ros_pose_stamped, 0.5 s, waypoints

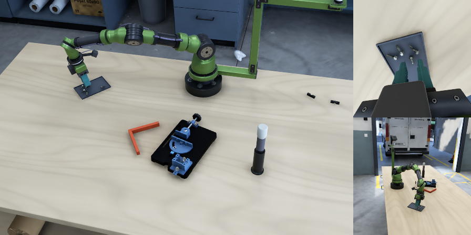R 126 -526 41, -10 10 -99, -72 -69 0, 23. Camera 1487 334 1287, -68 -22 -70, -26 97 -5
pose: {position: {x: 0.1256, y: -0.5263, z: 0.0407}, orientation: {x: -0.917, y: 0.392, z: 0.065, w: 0.028}}
gripper: {position: 0.0233}

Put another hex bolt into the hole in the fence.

pose: {position: {x: 0.1237, y: -0.5253, z: 0.0280}, orientation: {x: -0.917, y: 0.393, z: 0.065, w: 0.027}}
gripper: {position: 0.0163}
